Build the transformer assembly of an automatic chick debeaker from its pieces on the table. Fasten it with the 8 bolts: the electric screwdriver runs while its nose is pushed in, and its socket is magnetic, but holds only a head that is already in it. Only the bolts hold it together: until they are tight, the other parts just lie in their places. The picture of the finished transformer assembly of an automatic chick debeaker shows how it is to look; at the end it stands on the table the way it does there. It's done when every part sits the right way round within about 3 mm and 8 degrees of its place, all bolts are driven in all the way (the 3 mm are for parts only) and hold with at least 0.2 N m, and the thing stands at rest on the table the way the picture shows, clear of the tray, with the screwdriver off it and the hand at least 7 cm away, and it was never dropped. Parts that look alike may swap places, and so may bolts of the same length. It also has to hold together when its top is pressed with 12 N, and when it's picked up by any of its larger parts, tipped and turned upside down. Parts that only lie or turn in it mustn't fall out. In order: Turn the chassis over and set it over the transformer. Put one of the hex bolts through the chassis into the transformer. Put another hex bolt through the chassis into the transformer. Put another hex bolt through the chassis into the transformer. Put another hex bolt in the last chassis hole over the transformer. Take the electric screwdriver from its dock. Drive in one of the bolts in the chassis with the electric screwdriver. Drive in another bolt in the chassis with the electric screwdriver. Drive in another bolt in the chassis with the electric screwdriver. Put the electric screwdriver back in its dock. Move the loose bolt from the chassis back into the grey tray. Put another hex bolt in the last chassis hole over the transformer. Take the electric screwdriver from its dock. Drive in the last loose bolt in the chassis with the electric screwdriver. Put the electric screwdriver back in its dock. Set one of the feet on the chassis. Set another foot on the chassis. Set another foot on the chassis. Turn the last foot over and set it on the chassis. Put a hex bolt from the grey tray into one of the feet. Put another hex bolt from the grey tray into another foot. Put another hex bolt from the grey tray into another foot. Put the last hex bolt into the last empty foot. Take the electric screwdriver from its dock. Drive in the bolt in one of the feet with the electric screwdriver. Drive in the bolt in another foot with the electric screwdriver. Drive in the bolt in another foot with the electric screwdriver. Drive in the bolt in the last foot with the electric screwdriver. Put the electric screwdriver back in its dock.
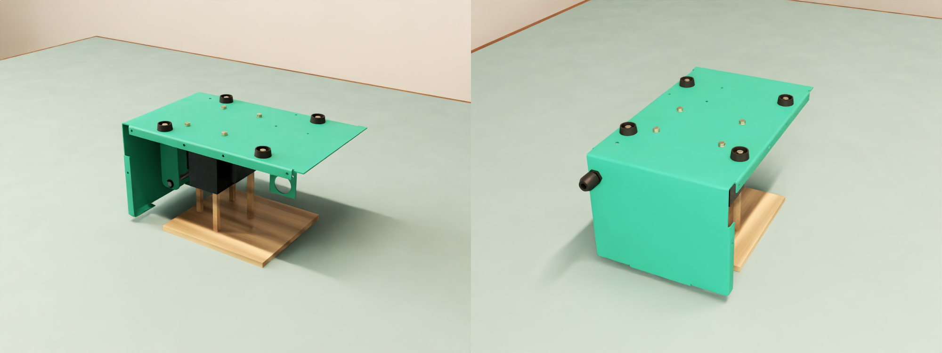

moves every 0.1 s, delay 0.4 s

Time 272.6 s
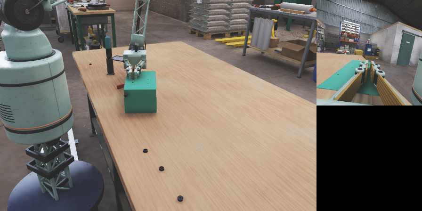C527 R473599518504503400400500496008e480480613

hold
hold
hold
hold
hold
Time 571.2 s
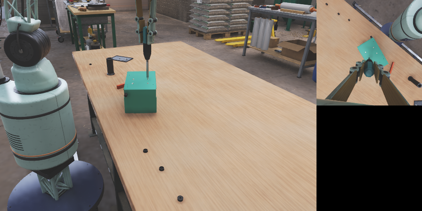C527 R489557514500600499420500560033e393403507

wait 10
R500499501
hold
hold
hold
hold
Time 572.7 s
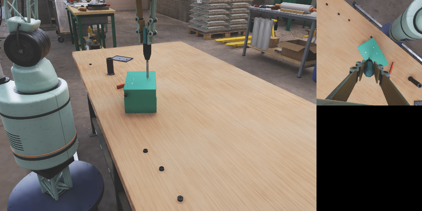C527 R489557514500600499420500560033e393403507

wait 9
R500500500
R500502500
R500504500
R500504500
R500505500
hold
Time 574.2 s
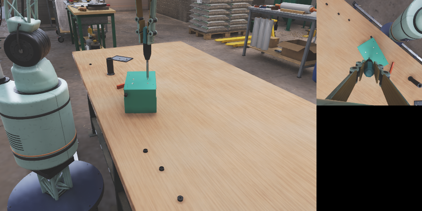C527 R489558514500600499420500560033e394403507

hold
R500503500
hold
hold
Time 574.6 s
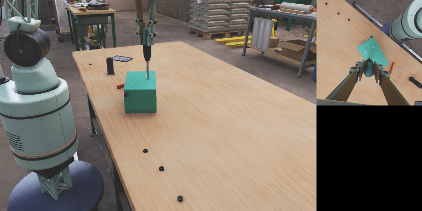C527 R489559514501600499420501560033e394403508

R500503500
R500504500
R500504500
hold
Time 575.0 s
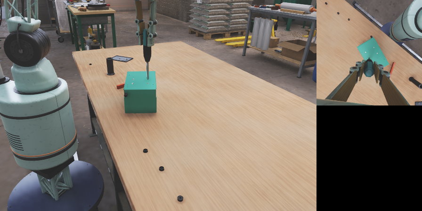C527 R489560514500600499420501560033e395403508

R500504500
hold
hold
hold
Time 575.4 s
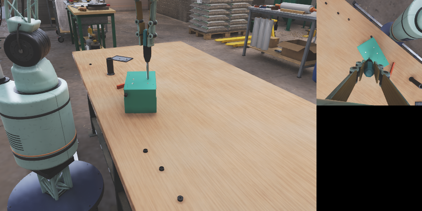C527 R489560514500600499420501560033e395404508

R500504500
hold
R500504500
hold
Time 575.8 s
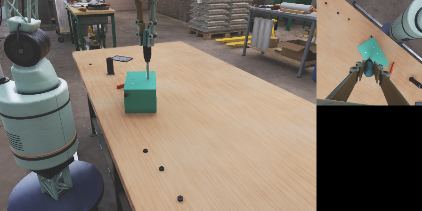C527 R489560514500600499420501560033e395404508

R500504500
hold
R500505500
hold
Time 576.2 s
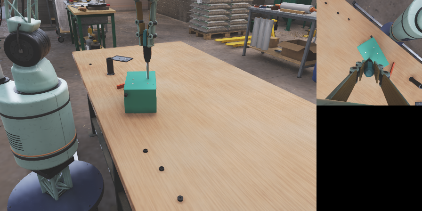C527 R489560514500600499420501560033e395404508

R500504500
hold
hold
R499504500
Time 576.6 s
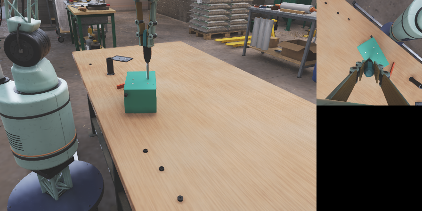C527 R489560514500600499420501560033e395404508

hold
R500505500
hold
hold
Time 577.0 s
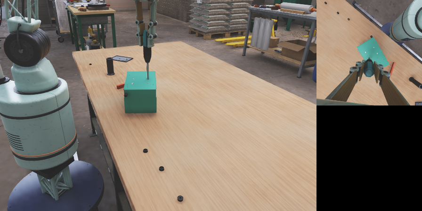C527 R489561514500600499420501560033e395404508

hold
hold
hold
hold
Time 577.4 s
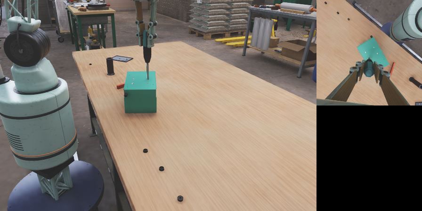C527 R489561514500600499420501560033e396404508

hold
hold
hold
hold
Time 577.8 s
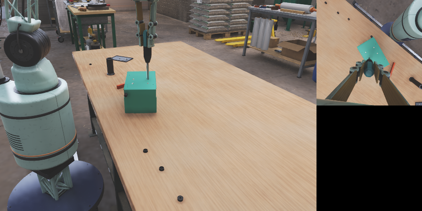C527 R489561514500600499420501560033e396404508

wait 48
R499502500
R499496500
R498489502
R496483506
R493478513
R485479525
R478483535500499500500
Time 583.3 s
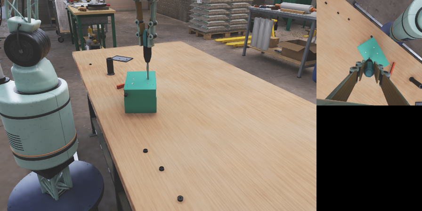C527 R489560514501600499420501560033e395403508

R474488542
R473492545502498501500
R472496546
R472497545
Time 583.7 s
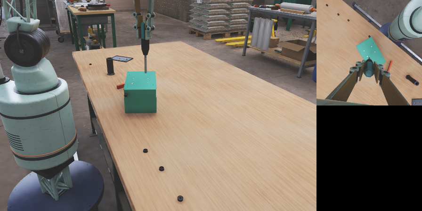C527 R485552519500600499420501560033e387402508

R471499545504499502500
R471500546504498502500
R472500546503498502500
R472499546
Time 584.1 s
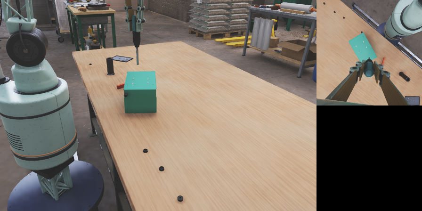C527 R473549540502600496419503558033e377401509

R472500546503499502500
R471500546
R472500546503498502500
R472500546
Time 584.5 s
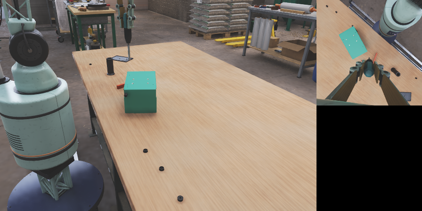C527 R462549556502600497418503557033e374401509

R472500546
R471501546503499503500
R472502546503498502500
R473505545503498502500
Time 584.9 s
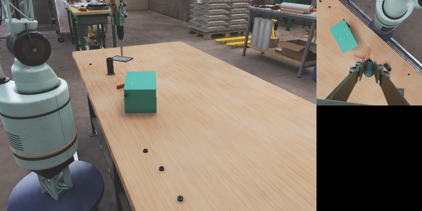C527 R449549577502600497416504555033e375401512

R473508544
R475512540
R481516532
R487518521
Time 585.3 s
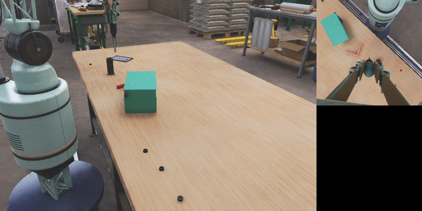C527 R439550593502600497416503553033e376402517

R494516511
R498512504
R500506501
hold
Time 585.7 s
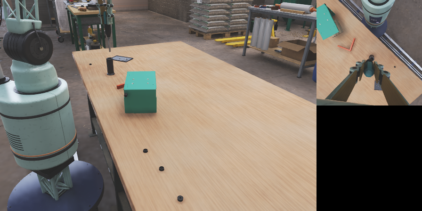C527 R429554609502600497415503553033e380403527

hold
R500499500500499500500
hold
hold
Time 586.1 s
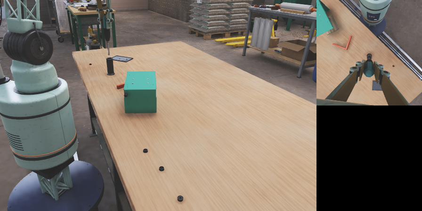C527 R427560612500600499415500553033e382404531

hold
hold
hold
hold
